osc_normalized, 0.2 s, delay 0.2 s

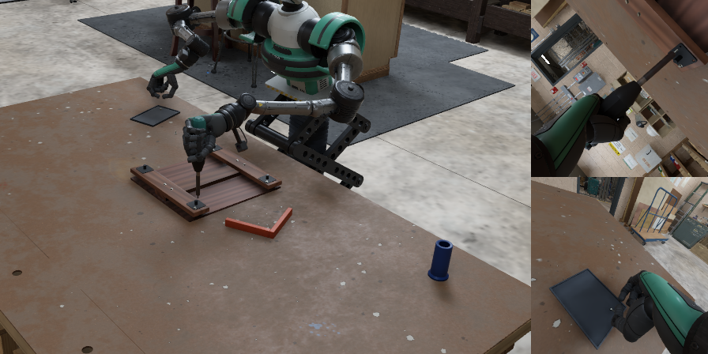R 465 -228 800, 21 13 -97, 62 -78 3, 0, tips 18 36 106, 18 58 108, 7 43 74, -10 40 66, -21 39 60. L 807 431 954, 69 72 -9, -69 70 19, 0, tips 36 -65 102, 20 -36 71, 5 -34 71, -9 -29 68, -21 -28 67. Base. Camera 1723 1672 1714, -60 -65 -47, -75 66 5

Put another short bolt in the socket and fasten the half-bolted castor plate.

[-0.005, -0.004, -0.063, 0.005, -0.005, -0.008, 0.99, 0.000, 0.000, 0.000, 0.000, 0.000, 0.000, 0.000, 0.000, 0.000, 0.000, 0.000, 0.000, 0.000, 0.000, 0.000, 0.000, 0.000, 0.000, 0.000, 0.000, 0.000, 1.00, 0.000, 0.000, 0.000, 0.000, 0.000, 0.000, 0.000, 0.000, 0.000, 0.000, 0.000, 0.000, 0.000, 0.000, 0.000, 0.000, 0.000, 0.000]
